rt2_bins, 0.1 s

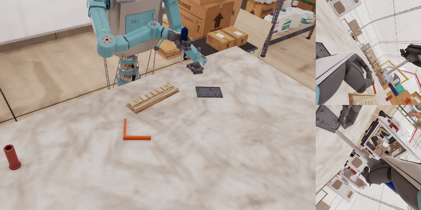R 543 36 311, 99 -10 -5, 10 99 -2, 0, tips 37 64 102, 19 34 73, 6 33 72. L 486 107 127, -3 -97 24, -100 3 -2, 0, tips 18 -39 106, 19 -52 107, 7 -44 70. Base. Camera 1548 -922 1060, -61 47 -64, 57 82 6

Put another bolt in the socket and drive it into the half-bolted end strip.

0 128 128 128 128 128 128 255 128 128 128 128 128 128 128 128 128 127 129 128 132 128 126 255 128 128 128 128 128 128 128 128 128 128 128 128
